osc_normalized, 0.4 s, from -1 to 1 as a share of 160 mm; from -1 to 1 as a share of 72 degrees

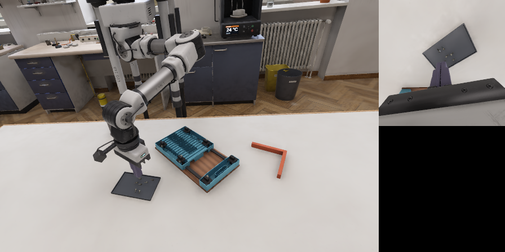R 758 109 82, 0 -2 -100, -54 -84 1, 0. Base. Camera 1190 343 573, -81 -9 -58, -6 99 -8

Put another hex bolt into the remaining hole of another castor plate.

[-0.037, 0.083, -0.033, -0.163, -0.026, -0.277, 0.75, 0.000, 0.000, 0.000]
